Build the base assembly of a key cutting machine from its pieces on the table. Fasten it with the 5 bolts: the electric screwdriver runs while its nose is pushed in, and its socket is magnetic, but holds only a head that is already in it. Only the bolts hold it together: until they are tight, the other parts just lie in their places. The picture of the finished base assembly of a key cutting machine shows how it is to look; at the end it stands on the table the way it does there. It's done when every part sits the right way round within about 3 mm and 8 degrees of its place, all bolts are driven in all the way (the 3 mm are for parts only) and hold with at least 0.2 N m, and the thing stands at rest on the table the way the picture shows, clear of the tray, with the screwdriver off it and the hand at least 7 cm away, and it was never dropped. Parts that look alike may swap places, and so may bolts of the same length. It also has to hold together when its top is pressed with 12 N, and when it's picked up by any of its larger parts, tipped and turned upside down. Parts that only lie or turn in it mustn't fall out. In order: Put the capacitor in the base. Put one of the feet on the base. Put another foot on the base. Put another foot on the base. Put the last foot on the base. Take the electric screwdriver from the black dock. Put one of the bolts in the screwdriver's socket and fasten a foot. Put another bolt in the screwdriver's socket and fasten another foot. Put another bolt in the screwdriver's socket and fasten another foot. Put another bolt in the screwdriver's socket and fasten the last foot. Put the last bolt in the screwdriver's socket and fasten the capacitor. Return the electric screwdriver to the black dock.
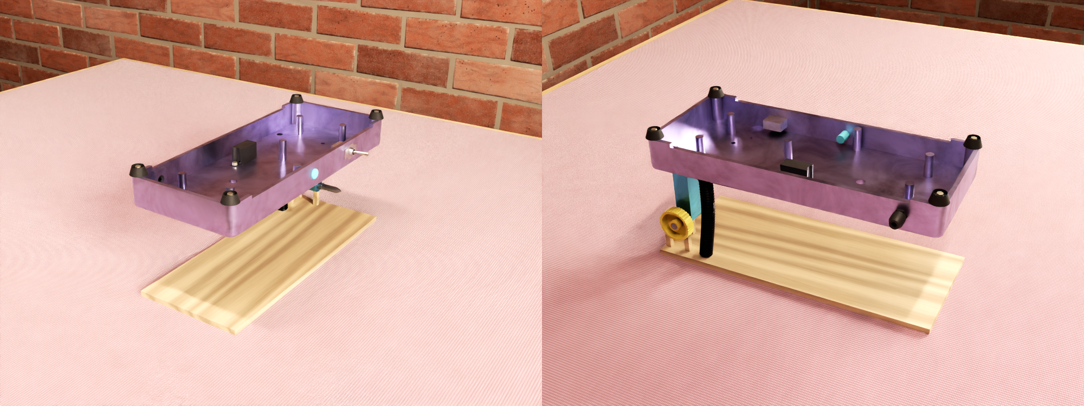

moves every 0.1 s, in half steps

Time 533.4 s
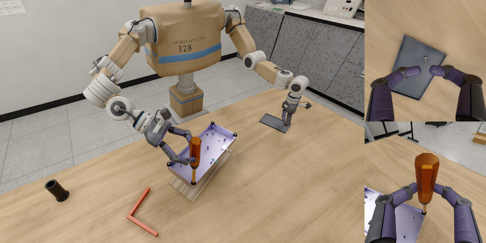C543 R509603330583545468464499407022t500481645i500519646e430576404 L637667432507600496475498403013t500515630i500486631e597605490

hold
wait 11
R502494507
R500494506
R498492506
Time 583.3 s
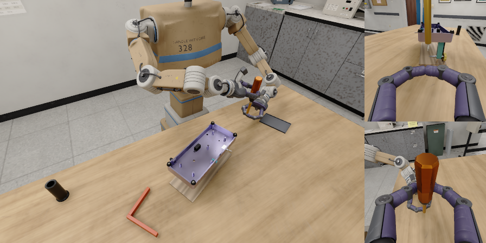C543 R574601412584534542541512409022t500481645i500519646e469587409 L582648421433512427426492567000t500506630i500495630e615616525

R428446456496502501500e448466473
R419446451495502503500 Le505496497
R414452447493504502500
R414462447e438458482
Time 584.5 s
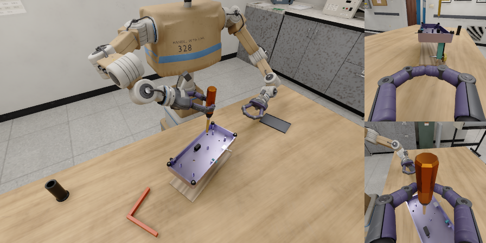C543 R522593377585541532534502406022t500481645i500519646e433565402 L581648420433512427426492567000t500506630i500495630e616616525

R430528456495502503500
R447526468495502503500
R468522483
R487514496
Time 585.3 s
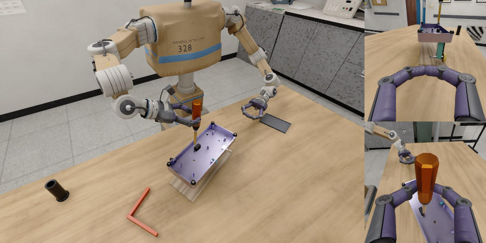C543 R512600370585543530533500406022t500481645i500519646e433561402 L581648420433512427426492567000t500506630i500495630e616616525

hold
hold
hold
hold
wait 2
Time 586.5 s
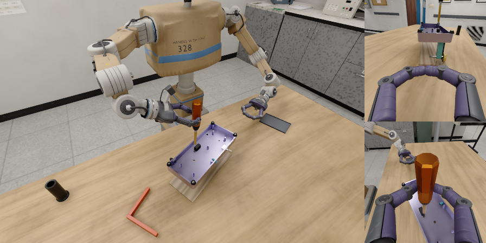C543 R512600370585543530533500406022t500481645i500519646e433561402 L581648420433512427426492567000t500506630i500495630e616616525

hold
hold
hold
hold
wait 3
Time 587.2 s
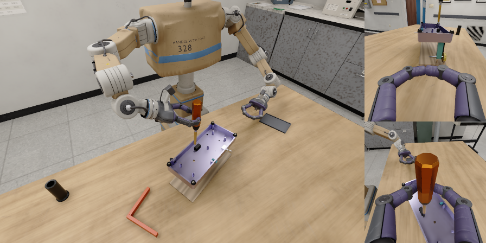C543 R512600370585543530533500406022t500481645i500519646e433561402 L581648420433512427426492567000t500506630i500495630e616616525

hold
R499498504
R499502504
R499508504
R499518504
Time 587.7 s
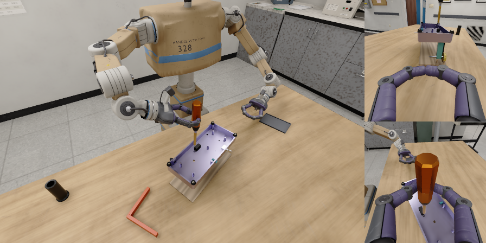C543 R511601369585543530533500406022t500481645i500519646e434561402 L581648420433512427426492567000t500506630i500495630e616616525

R499524504
R497522503
R496516505498500499500
R498512506
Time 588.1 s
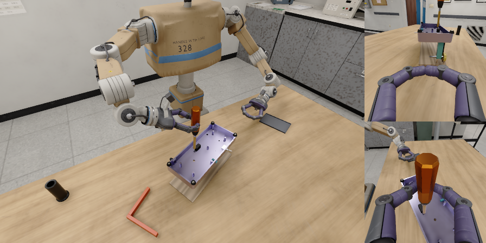C543 R511607369585543530533500406022t500481645i500519646e434564402 L581648420433512427426492567000t500506630i500495630e616616525

R501508504
R501504504
R500502506
hold
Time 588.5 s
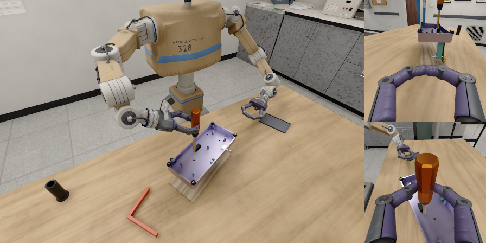C543 R511609369585543530533499406022t500481645i500519646e435565402 L581648420433512427426492567000t500506630i500495630e616616525

hold
hold
hold
hold
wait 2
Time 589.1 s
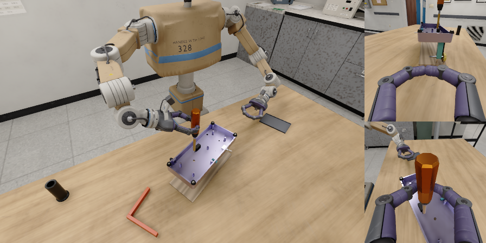C543 R511609369585543530533499406022t500481645i500519646e434565402 L581648420433512427426492567000t500506630i500495630e616616525

hold
hold
hold
hold
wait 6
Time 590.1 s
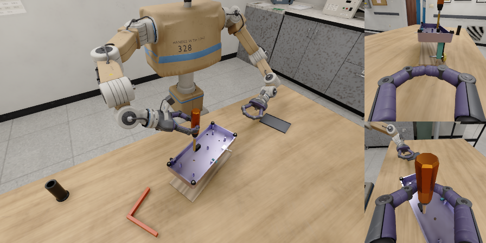C543 R511609369585543530533499406022t500481645i500519646e434565402 L581648420433512427426492567000t500506630i500495630e616616525

hold
hold
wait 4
R502496507
R503496509
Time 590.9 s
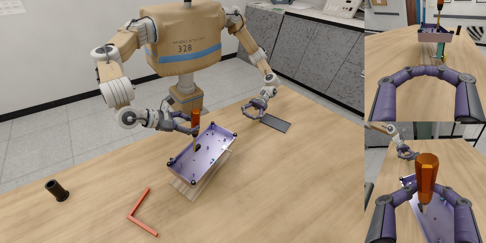C543 R511609369585543530533499406022t500481645i500519646e434565402 L581648420433512427426492567000t500506630i500495630e616616525

hold
R501496509
R501496509
R501496509
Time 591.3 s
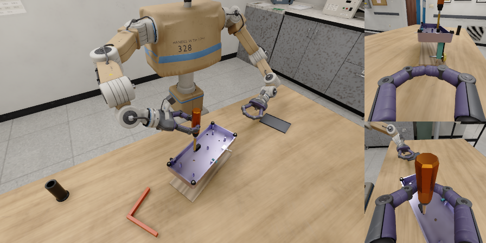C543 R512609370585543530533499406022t500481645i500519646e434566402 L581648420433512427426492567000t500506630i500495630e616616525

hold
R500498506
hold
R500500506
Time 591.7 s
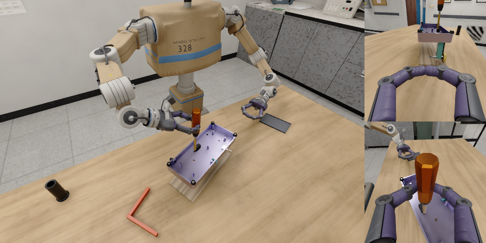C543 R512609370585543530533500406022t500481645i500519646e433566402 L581648420433512427426492567000t500506630i500495630e616616525

hold
R500500506
hold
hold
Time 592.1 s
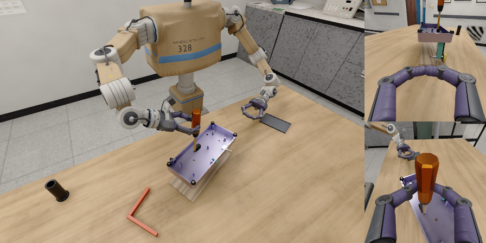C543 R512610370585543530533500406022t500481645i500519646e433567402 L581648420433512427426492567000t500506630i500495630e616616525

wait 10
R501496504
R501498504
R501500504
R500500506500502500500
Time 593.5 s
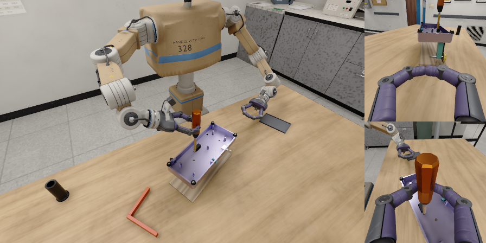C543 R512610370585543530533499406022t500481645i500519646e434567402 L581648420433512427426492567000t500506630i500495630e616616525

R500498506
R500500506
Ri500461479
R501500504
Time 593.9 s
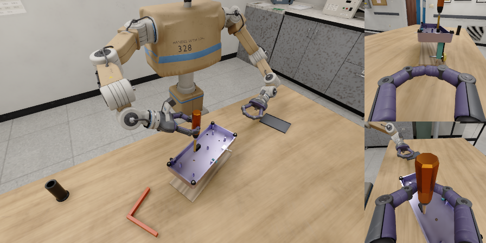C543 R512611370585543529532500405022t500481645i500519646e433568402 L581648420433512427426492567000t500506630i500495630e616616525

hold
hold
Ri500461478
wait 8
R500496506
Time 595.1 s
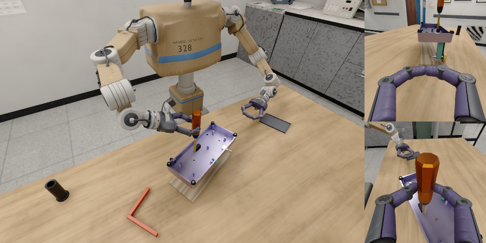C543 R512611370585543529532500405022t500481645i500519646e433568402 L581648421433512427426492567000t500506630i500495630e616616525

R500494506
R500492506
R503490505
hold
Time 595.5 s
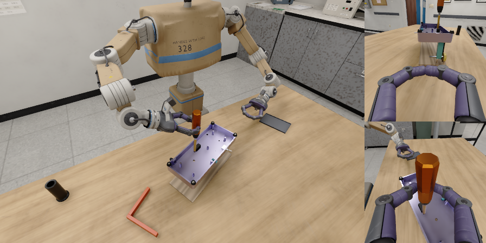C543 R512611370585543529532500405022t500481645i500519646e433567402 L581648420433512427426492567000t500506630i500495630e616616525

hold
R500496506
R500498506
R498500506
R499500504
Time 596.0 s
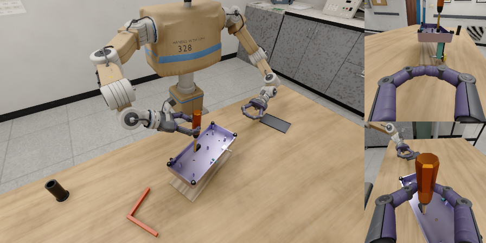C543 R512611370585543529532500405022t500481645i500519646e433568402 L581648420433512427426492567000t500506630i500495630e616616525

hold
hold
R500498506
hold
